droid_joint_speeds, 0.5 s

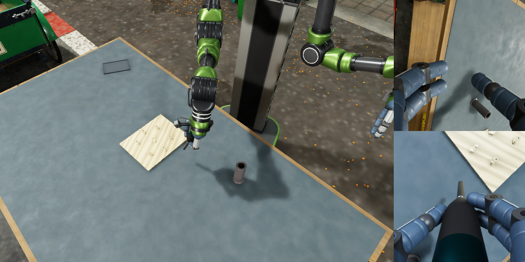R joints -21 32 70 -3 -75 159, 653 -44 183, -8 -34 -94, -77 -57 27, 22, tips 0 -21 144, 12 16 146, -12 20 146. L joints 68 1 112 70 -86 114, 401 543 257, 54 -8 -84, 82 -15 55, 26, tips 0 22 146, 12 -21 147, -12 -21 147. Torso joints 698. Base. Camera 1194 251 992, -56 -28 -78, -44 90 0

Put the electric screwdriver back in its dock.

[-0.17, 0.08, 0.10, 0.34, 0.00, -0.09, 0.95, 0.000, 0.000, 0.000, 0.000, 0.000, 0.000, 0.000, 0.000, 0.000, 0.00, 0.00, 0.00, 0.00, 0.00, 0.00, 0.79, 0.000, 0.000, 0.000, 0.000, 0.000, 0.000, 0.000, 0.000, 0.000, 0.000, 0.000, 0.000, 0.000]
